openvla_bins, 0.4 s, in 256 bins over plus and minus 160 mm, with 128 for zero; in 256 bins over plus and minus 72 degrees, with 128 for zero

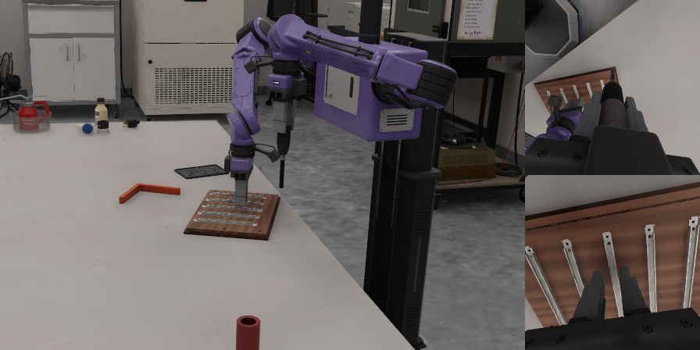R -57 65 1909, -4 95 30, -10 29 -95, 24. L 50 -114 1671, -4 96 28, -49 23 -84, 32. Base. Camera 667, 4 -96 -29

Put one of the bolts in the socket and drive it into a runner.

107 104 170 130 84 114 55 97 104 189 127 167 140 59 128 128 128
